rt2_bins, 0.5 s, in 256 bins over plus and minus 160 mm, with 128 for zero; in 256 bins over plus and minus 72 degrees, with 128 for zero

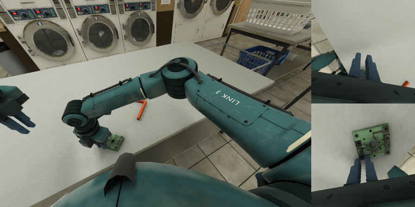R 364 153 27, 0 -1 -100, -47 -88 0, 12. L 388 331 183, 0 0 -100, 96 -29 0, 13. Base. Head -12 46. Camera 108 -17 495, 68 -15 -72, -21 -98 0

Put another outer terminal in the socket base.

0 128 128 128 128 128 128 216 128 128 128 128 128 128 226 128 128 128 128 128
